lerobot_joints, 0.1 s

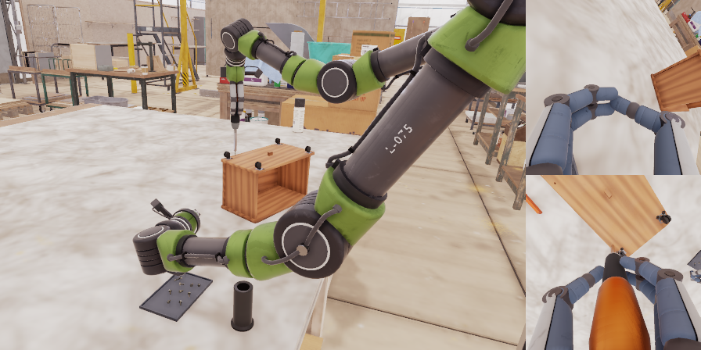R joints 3 56 56 -27 -84 -140, 788 -304 330, -3 0 -100, -68 73 2, 19, tips 0 -19 144, 12 17 145, -12 18 145. L joints 3 22 51 91 -75 30, 698 62 91, 65 -57 -51, -30 -80 52, 0, tips 0 5 129, 12 -3 131, -12 -5 131. Torso joints 657. Base. Camera 85 676 565, 48 -80 -35, -85 -53 4
{"right_j1.pos": 2.7, "right_j2.pos": 56.3, "right_j3.pos": 56.2, "right_j4.pos": -26.9, "right_j5.pos": -84.1, "right_j6.pos": -140.0, "right_grip.pos": 15, "right_thumb_x.pos": 0.0, "right_thumb_y.pos": -19.1, "right_thumb_z.pos": 144.1, "right_index_x.pos": 11.5, "right_index_y.pos": 16.9, "right_index_z.pos": 145.0, "right_middle_x.pos": -11.5, "right_middle_y.pos": 18.0, "right_middle_z.pos": 144.9, "left_j1.pos": 2.9, "left_j2.pos": 21.8, "left_j3.pos": 51.5, "left_j4.pos": 90.9, "left_j5.pos": -74.9, "left_j6.pos": 29.8, "left_grip.pos": 0, "left_thumb_x.pos": 0.0, "left_thumb_y.pos": 4.6, "left_thumb_z.pos": 129.4, "left_index_x.pos": 11.5, "left_index_y.pos": -3.4, "left_index_z.pos": 130.5, "left_middle_x.pos": -11.5, "left_middle_y.pos": -4.8, "left_middle_z.pos": 131.1, "t1.pos": 656.9, "forward.pos": 0.0, "left.pos": 0.0, "turn_left.pos": 0.0}

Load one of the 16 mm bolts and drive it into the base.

{"right_j1.pos": 2.7, "right_j2.pos": 55.9, "right_j3.pos": 56.1, "right_j4.pos": -27.0, "right_j5.pos": -83.7, "right_j6.pos": -139.7, "right_grip.pos": 4, "right_thumb_x.pos": 0.0, "right_thumb_y.pos": -2.2, "right_thumb_z.pos": 137.7, "right_index_x.pos": 11.5, "right_index_y.pos": 5.8, "right_index_z.pos": 140.9, "right_middle_x.pos": -11.5, "right_middle_y.pos": 3.1, "right_middle_z.pos": 138.9, "left_j1.pos": 2.9, "left_j2.pos": 21.8, "left_j3.pos": 51.4, "left_j4.pos": 90.9, "left_j5.pos": -74.9, "left_j6.pos": 29.8, "left_grip.pos": 0, "left_thumb_x.pos": 0.0, "left_thumb_y.pos": 3.9, "left_thumb_z.pos": 129.2, "left_index_x.pos": 11.5, "left_index_y.pos": -3.0, "left_index_z.pos": 130.4, "left_middle_x.pos": -11.5, "left_middle_y.pos": -3.6, "left_middle_z.pos": 130.1, "t1.pos": 657.0, "forward.pos": 0.0, "left.pos": 0.0, "turn_left.pos": 0.0}
